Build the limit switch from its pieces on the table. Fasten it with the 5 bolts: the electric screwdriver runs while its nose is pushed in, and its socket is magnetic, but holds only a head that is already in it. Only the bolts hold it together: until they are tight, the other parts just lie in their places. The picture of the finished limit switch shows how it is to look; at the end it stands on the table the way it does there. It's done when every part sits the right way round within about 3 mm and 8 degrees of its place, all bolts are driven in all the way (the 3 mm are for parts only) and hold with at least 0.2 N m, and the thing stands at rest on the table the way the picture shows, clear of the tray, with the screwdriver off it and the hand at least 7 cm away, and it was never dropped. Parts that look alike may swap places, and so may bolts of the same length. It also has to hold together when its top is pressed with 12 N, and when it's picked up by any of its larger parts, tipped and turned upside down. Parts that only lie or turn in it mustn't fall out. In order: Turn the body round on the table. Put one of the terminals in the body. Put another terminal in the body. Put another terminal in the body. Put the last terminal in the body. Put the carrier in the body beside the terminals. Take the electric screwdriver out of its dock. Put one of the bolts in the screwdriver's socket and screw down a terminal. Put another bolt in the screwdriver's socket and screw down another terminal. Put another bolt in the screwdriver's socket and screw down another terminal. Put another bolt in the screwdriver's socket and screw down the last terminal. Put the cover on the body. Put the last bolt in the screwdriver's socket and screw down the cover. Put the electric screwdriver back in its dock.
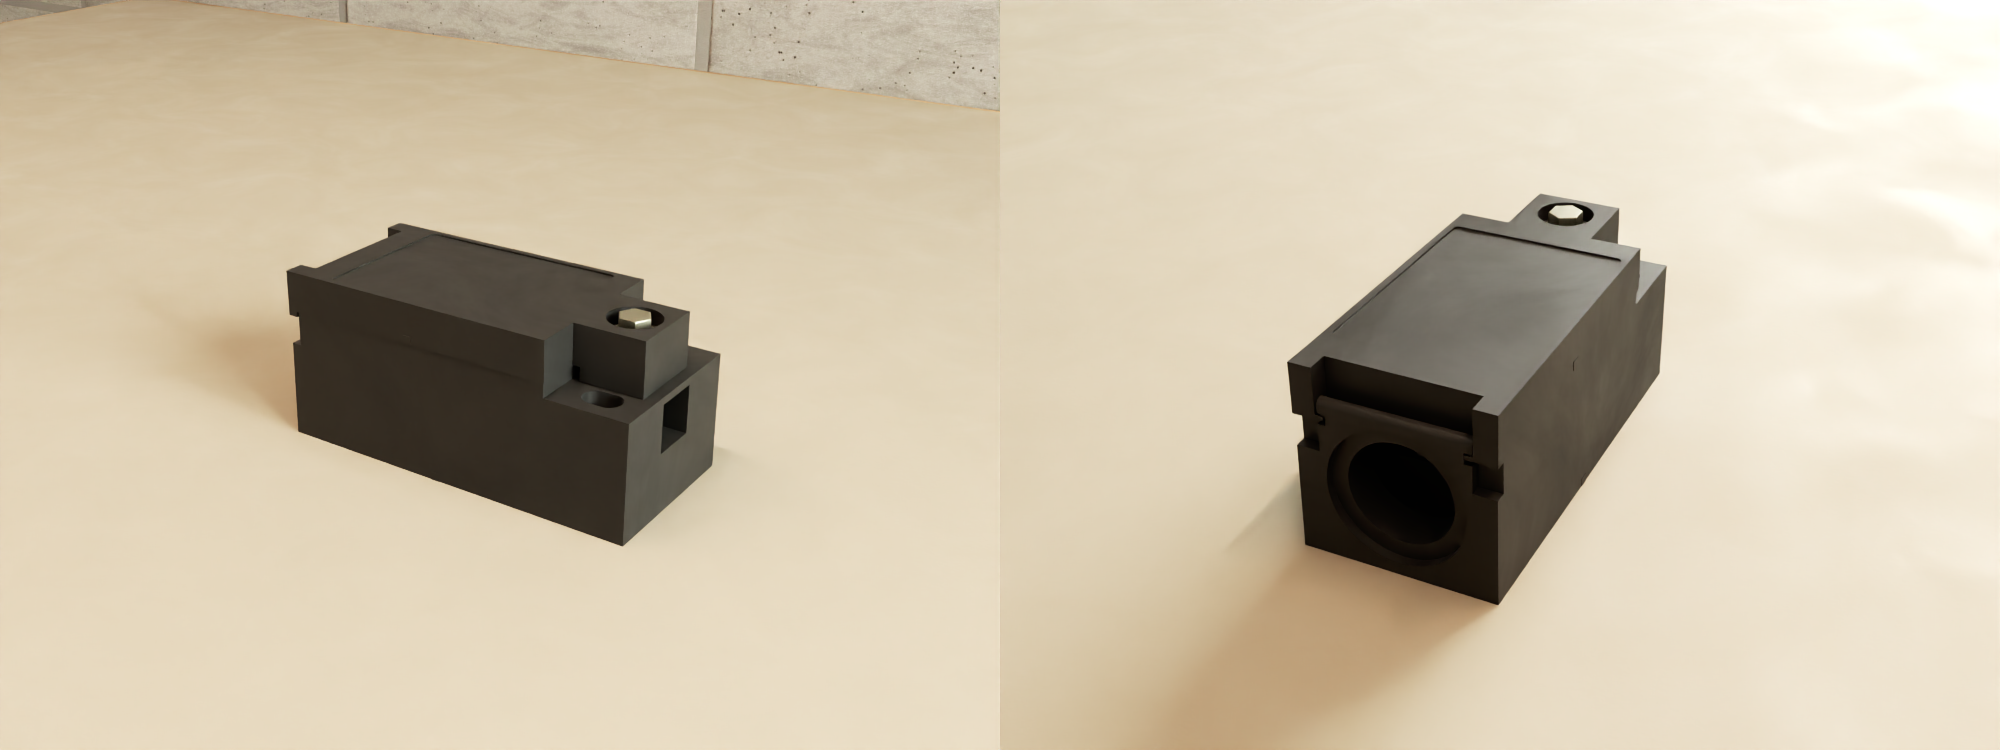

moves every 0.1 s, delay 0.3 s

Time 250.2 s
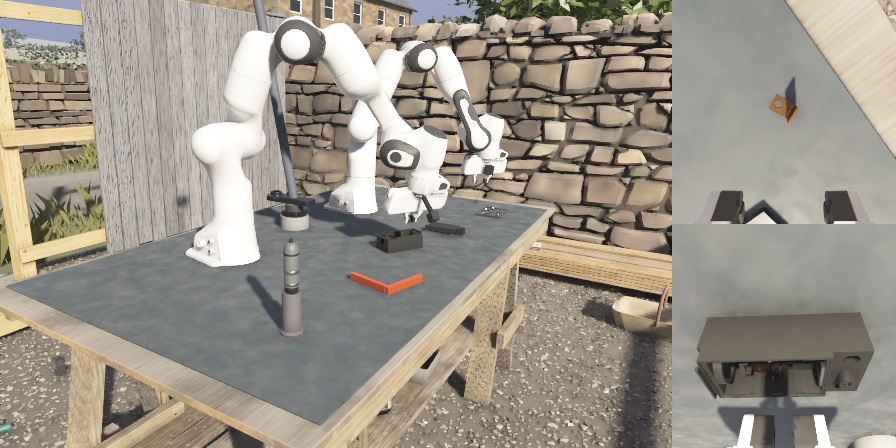C515 R555599618485594530411500455009e474474589 L655600789493598520595500533040e574474752

R482482484502476490500 L501502504499471494500
R479483479503471487500 L500503504499466493495
R478487478503467486500 L500504504500463493500
R477490478503466486500 L500504504500462493495
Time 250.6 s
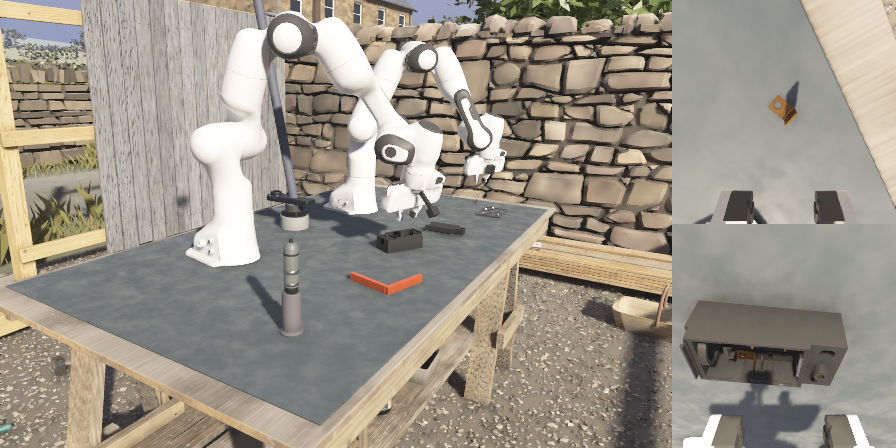C515 R550594613488595529423509437040e466469590 L655600790493598517581496558030e574475752

R477491480502465487500 L500505504499463493500
R475491479501466487500 L499505505499463494495
R474490479501466487500 L499506504499463495500
R475490478500466487500 L500505504499463495497
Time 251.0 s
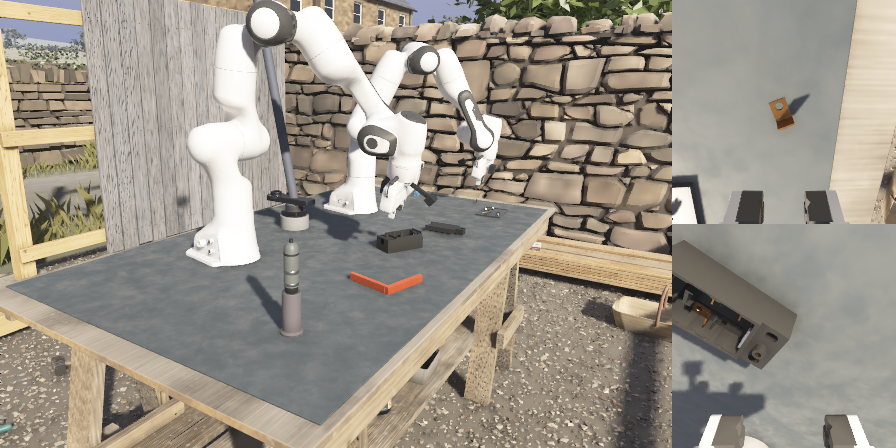C515 R542589606493596528459523412040e458464592 L655602792494599514545490589020e576476751

R476491478500465487500 L500506503499463496500
R475491478499466487500 L500506503499463496500
R475491479499466487500 L501506503498463496500
R475491479498465487500 L501505502498463496500
